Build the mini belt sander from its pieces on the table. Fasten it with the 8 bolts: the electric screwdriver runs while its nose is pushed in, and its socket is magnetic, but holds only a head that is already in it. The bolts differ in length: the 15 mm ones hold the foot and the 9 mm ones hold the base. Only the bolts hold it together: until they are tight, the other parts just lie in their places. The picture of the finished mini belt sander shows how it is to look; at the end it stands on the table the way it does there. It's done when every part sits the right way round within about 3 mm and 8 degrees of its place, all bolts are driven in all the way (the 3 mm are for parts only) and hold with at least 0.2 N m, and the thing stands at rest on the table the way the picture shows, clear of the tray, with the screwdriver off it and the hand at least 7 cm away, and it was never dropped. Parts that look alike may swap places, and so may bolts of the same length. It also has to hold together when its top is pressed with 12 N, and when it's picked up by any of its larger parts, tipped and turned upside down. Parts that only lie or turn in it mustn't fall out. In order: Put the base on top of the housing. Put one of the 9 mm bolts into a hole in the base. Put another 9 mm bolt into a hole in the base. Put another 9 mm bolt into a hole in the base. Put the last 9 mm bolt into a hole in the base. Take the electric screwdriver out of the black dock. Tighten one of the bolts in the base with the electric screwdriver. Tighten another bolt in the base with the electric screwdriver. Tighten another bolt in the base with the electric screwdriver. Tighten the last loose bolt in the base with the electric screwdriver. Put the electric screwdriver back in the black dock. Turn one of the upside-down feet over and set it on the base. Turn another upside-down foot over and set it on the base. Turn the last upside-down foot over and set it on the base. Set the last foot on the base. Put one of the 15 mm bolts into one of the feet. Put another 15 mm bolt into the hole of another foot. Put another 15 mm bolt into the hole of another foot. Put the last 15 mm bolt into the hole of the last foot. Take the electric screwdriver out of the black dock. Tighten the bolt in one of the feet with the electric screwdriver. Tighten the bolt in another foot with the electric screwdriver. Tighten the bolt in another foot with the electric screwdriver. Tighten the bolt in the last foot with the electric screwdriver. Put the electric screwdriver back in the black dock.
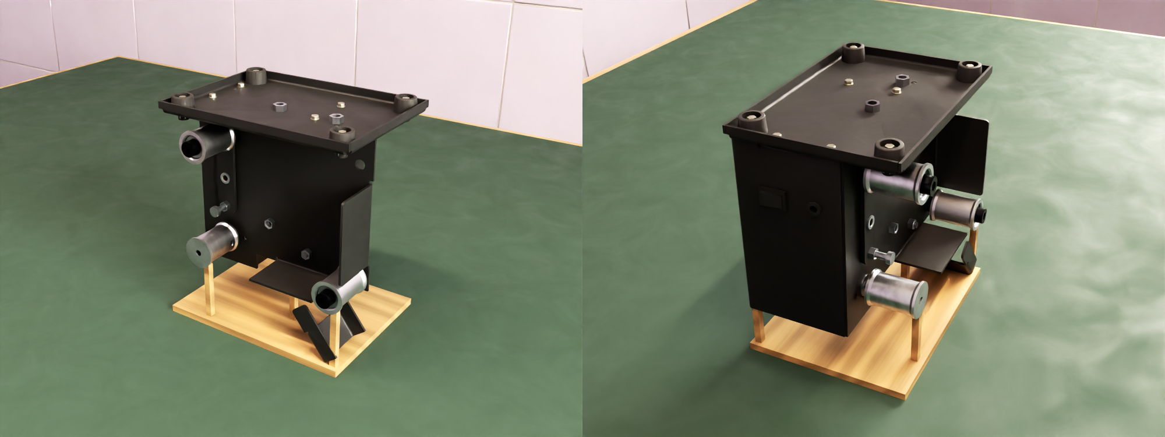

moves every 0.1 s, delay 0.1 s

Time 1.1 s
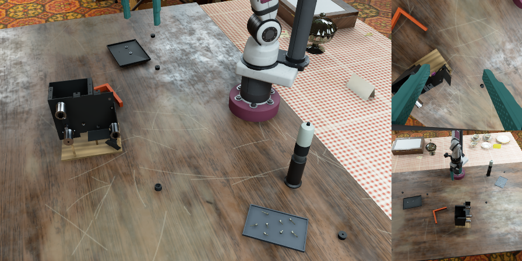C542 R468615484500600500591500458080

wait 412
R500500500500500500496
R499499503500501500500
R498499507500504500500
R495506516499510500500
R492515525499516500500
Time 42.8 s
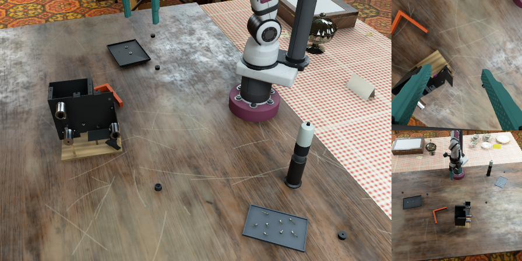C542 R467615486500600500589500454076

R489521533499523500500
R487523538498529500500
R487523540498533501500
R488524539498534501500
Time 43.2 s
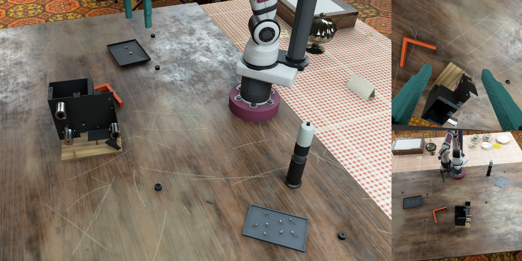C542 R463624500500600497566498425076

R489523537498535500500
R489521534498534500500
R489519533498534500500
R490518532498534499500
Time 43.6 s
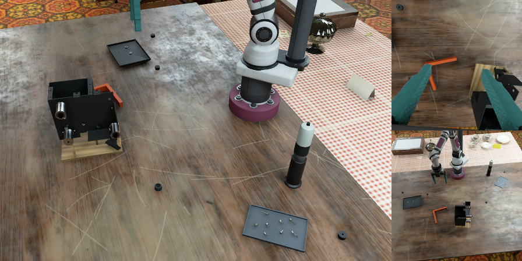C542 R458634516498600493521494402076

R490519532498535499500
R491520531498535499500
R491521531498534500500
R491522530498534500500
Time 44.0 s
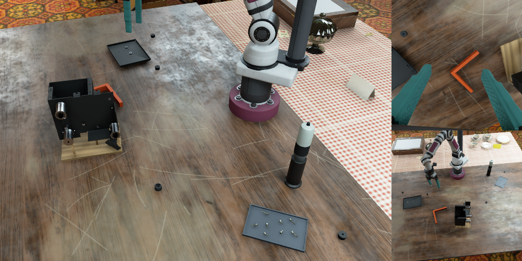C542 R454642529496599491470490405076

R491522529497534499500
R490520530497534499500
R489519530497534499500
R490520530496534499500
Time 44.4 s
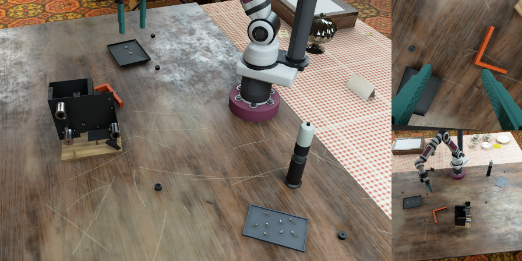C542 R450651542493599489428487432076

R490520530496534499500
R490519530496534499500
R490520532496534499500
R489521533496534499500
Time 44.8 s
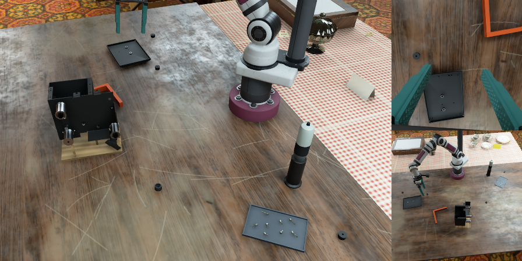C542 R446660555489598487404486476076

R488522534496534499500
R488523535496534499500
R488523535495534499500
R487522535495534500500
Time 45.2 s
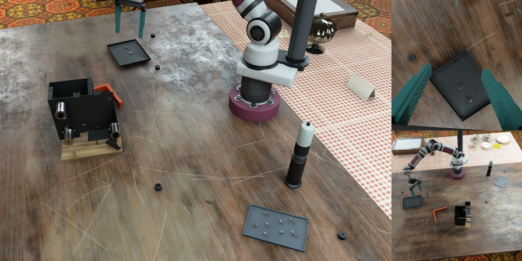C542 R442669570485598486404489526076

R487524535495534500500
R487527536494534499500
R488529536494532499500
R489529535496529500500
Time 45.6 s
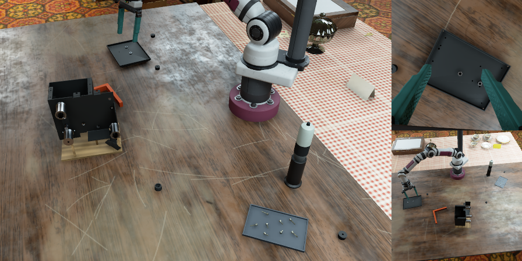C542 R437680585481597485428496570076

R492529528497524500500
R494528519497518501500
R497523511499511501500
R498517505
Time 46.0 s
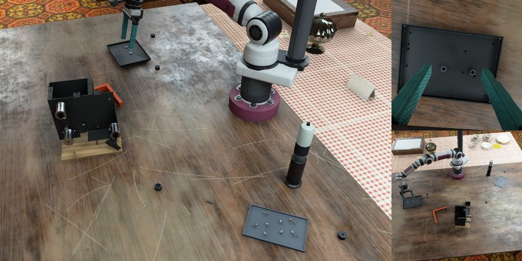C542 R435692595477596486454501589076

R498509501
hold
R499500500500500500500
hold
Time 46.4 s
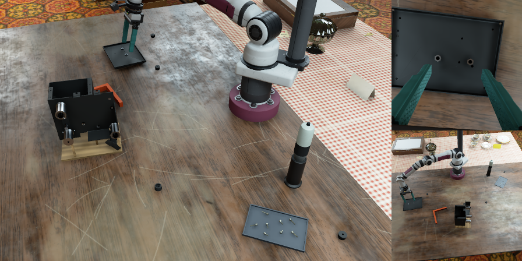C542 R435695596476596487456501590076

hold
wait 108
R500495500
R500487500500501500500
R495482496500502500500
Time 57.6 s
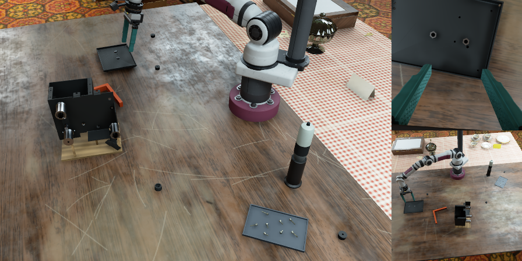C542 R435695596476596487456501590076

R487483490500503500500
R482487485500505500500
R479493481500506500500
R482503483500505500500
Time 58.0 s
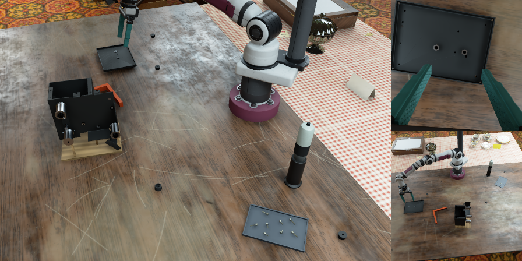C542 R430688592476596489460501592076

R488514488500504501500
R493519494500503501500
R497518499
R499512501
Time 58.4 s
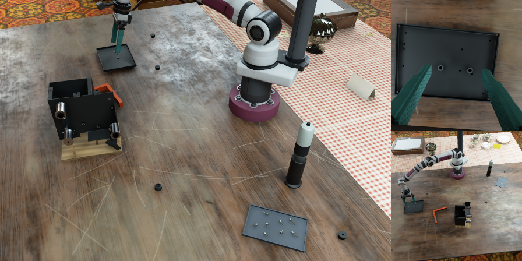C542 R424692587475596490466500594076

R500505501
hold
hold
hold
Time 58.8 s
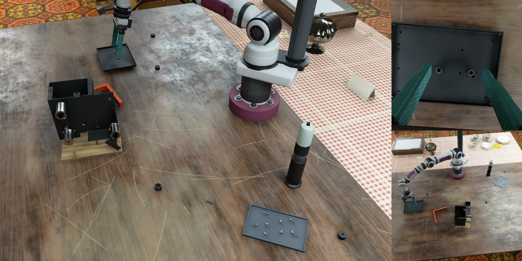C542 R424695587475596490466500594076

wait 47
R500501500
R499504499
R499507498
R499508498
R499507499
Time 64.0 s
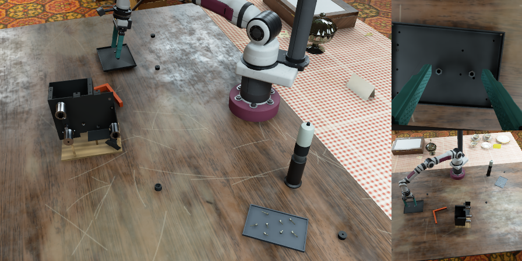C542 R424697586475596491466500594076

R499505499
R500504499
R501503500
R500502501
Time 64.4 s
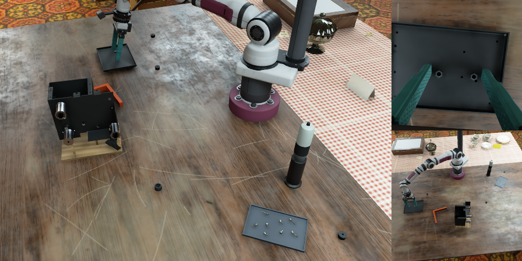C542 R424700586475596490466500594076

hold
R500502500
hold
R501502500500499500460
R501502500500499500460
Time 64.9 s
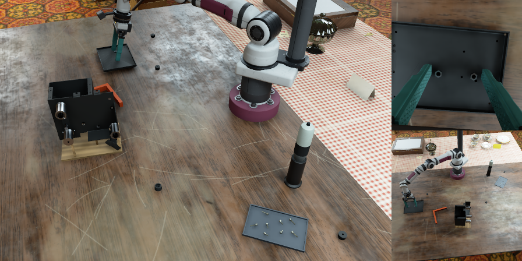C542 R424700586475596491466500594076

R500502500500500500460
R500502500500500500460
R500502500500500500490
R500502500500500500490
R500501500500500500490
R500498499
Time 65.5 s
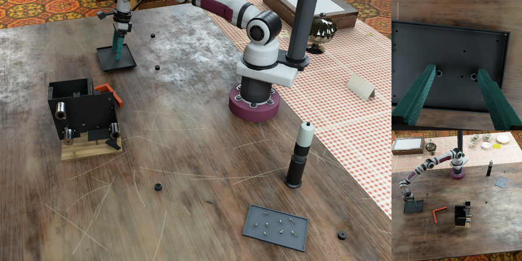C542 R424700586475596490465500594064

R500495499
R499490499
R500487500
R500486500
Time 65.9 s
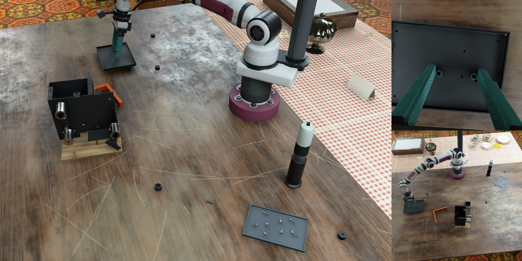C542 R424697586475596491465500594064

R501489500
hold
hold
hold
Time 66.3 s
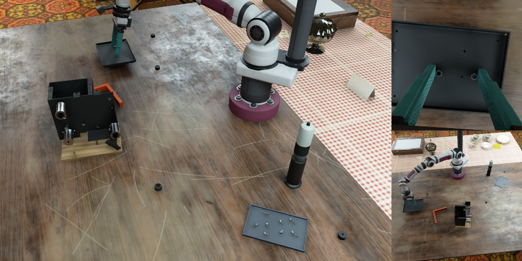C542 R424694586475596491465500594064

R500498500499500500500
hold
hold
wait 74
R500497500
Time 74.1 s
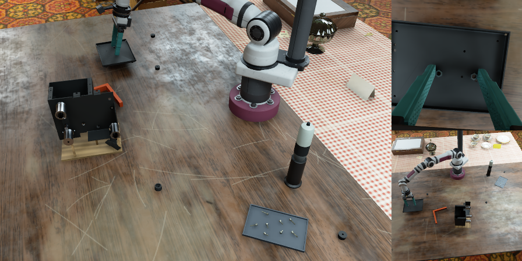C542 R424694586475596490465501594064

R501491500
R502482500
R503471496
R503462491
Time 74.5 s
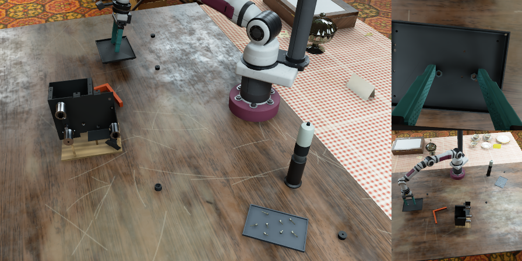C542 R424689586475596490465501594064

R505458485
R507457480
R509457477
R511457475
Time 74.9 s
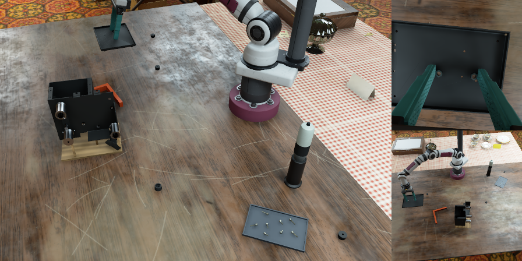C542 R427672579474596491465500594064

R513458473
R514461471499498499500
R514463470499490499500
R512465471499480499500
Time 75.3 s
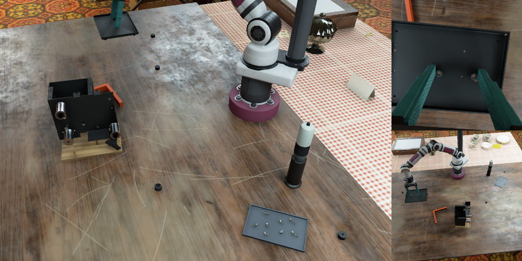C542 R432655568475596490463500593064

R509469471499472500500
R507474472499468500500
R507479472499467500500
R508484472499467500500
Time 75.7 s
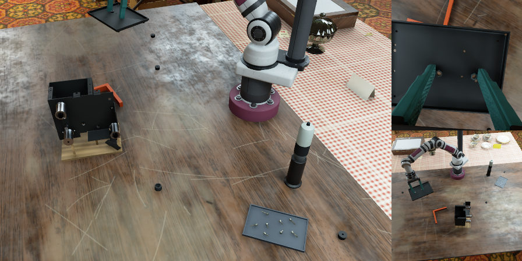C542 R436642556482596480428501570064

R507487472500466500500
R507489472500466500500
R506492472499466499500
R505494472499466499500
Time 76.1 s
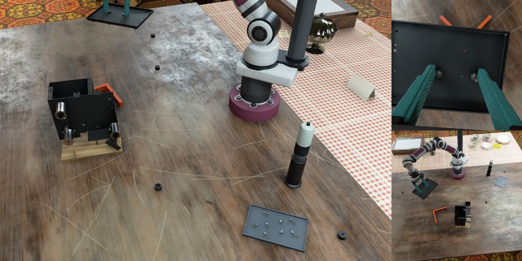C542 R439637544493596474403500526064

R505495472499466500500
R504495473499466500500
R504497474499466499500
R505498473499466499500
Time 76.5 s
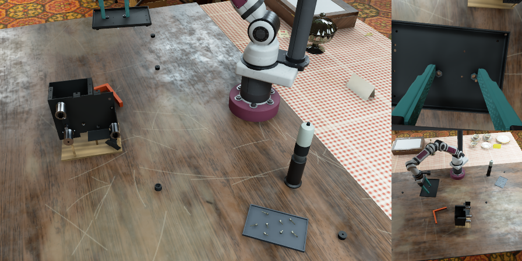C542 R440635532507596474403501476064

R504498473499466500500
R503498473500466500500
R502499474500466500500
R500500475499467499500
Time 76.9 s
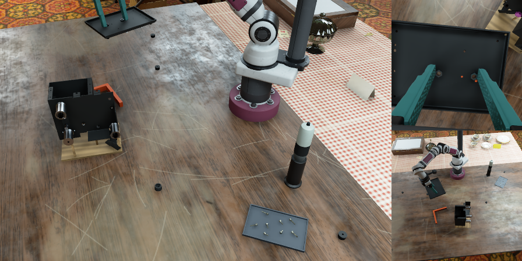C542 R442635521519596481427501431064

R500500475499467499500
R501501475500466500500
R500500475500466500500
R499499474500467499500
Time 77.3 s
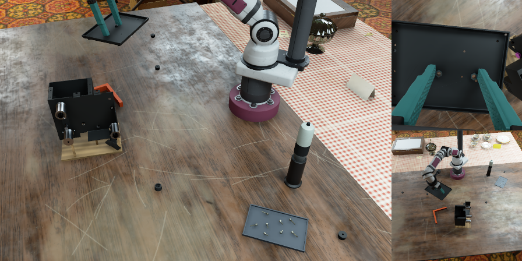C542 R441635510526596492470501404064

R498499474500467500500
R497499475499467500500
R496499475500467500500
R496499475500467500500
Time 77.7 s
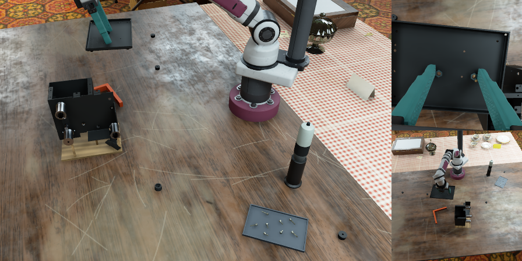C542 R440635499527596506521500402064

R495500474500467500500
R494501473500467500500
R493503473500467500500
R493504472500467500500
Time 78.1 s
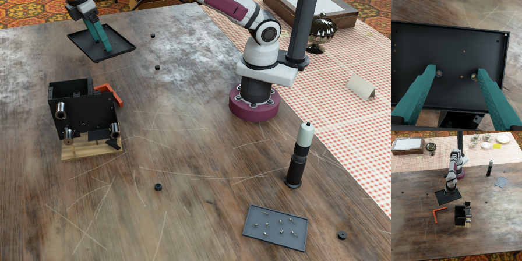C542 R438636487521596518565500424064

R492505471500467500500
R490506471500467500500
R489506471500467501500
R489507470500467501500
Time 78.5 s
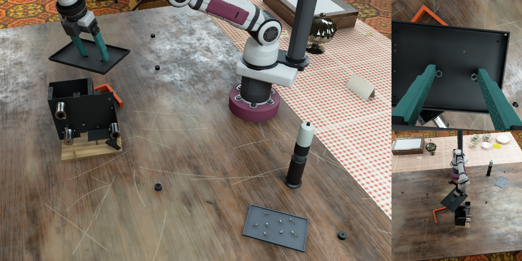C542 R434639475510596526594500466064

R489511470499468500500
R489516472499470500500
R492519481500476501500
R495519491500484501500
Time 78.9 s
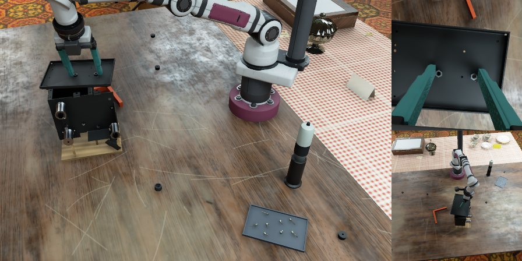C542 R430645463498596528599499512064

R498514496499493501500
R500510498499498501500
R500505500
hold
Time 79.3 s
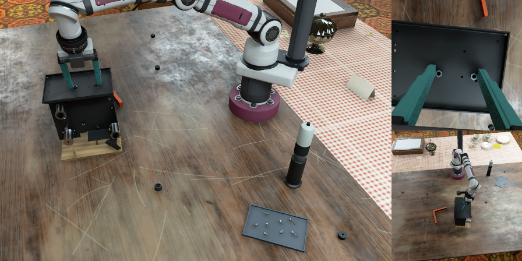C542 R429651462494596527597500523064

hold
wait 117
R500499499
R500501499
R500503498
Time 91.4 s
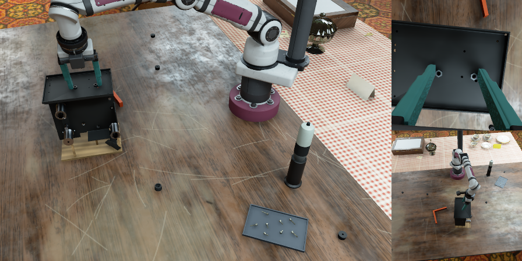C542 R429651462494596527597500522064

R500503499
R500502499
R500501499
R500501499
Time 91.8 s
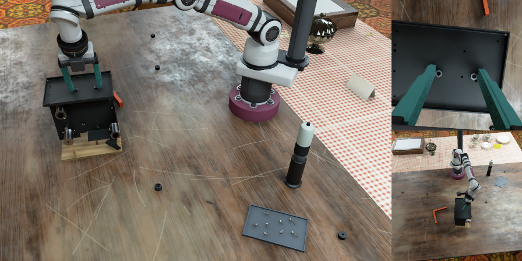C542 R429653461494596527597500522064

R500501500
R500501500
R499500500
R499500500
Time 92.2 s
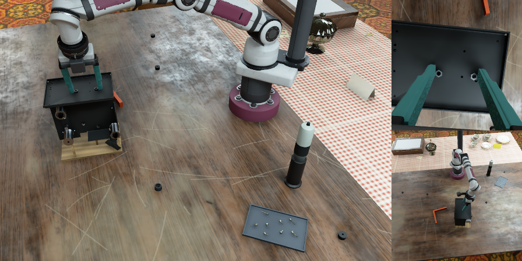C542 R429654461494596527597500522064

R500501500
R500502500
R500502500500500500500
R500502499
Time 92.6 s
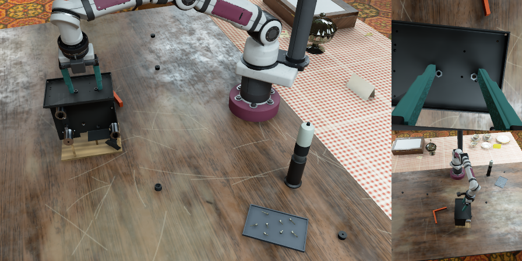C542 R429654461494596527597500523064

R500502499
hold
hold
hold
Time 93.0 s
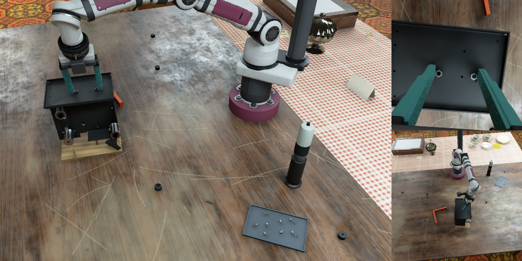C542 R429655461493596527597500523064

R500501499
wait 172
R500500500
R500500500500500499514
R500500500500500499510
hold
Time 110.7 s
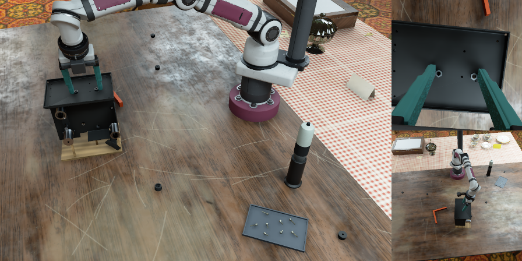C542 R429654461494596527597500523070

hold
R501500500
R501494500
R501486498500500500460
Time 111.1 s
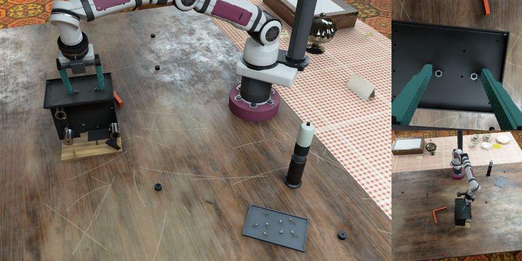C542 R429654461494596527597499523074

R509480494499500501460
R520478489498499501460
R532480483498498501467
R542483478498498501500
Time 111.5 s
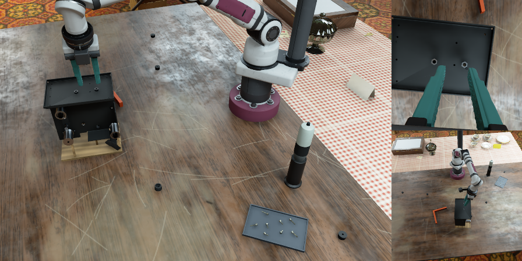C542 R435646458492596525597502524034

R546487476497498501500
R547490476496497500500
R547494476496497500500
R548497476496497499500
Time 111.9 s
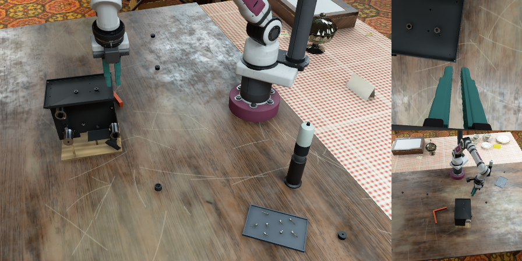C542 R454641447489597520596505528012

R548499475496497499500
R546499474495496499500
R546500474495496499500
R546500475495496499500
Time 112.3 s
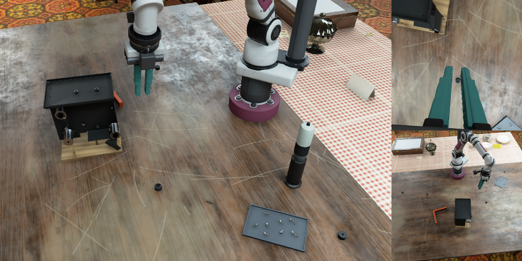C542 R474640436487598514594508533012

R547499474495497498500
R549498472495497498500
R548498471495496497500
R546499470495496497500
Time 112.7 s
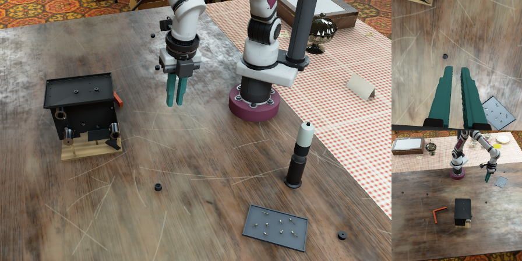C542 R494640425487599507592510537012

R546503470495496497500
R547506472495496497500
R548511472495496496500
R547516473496496496500
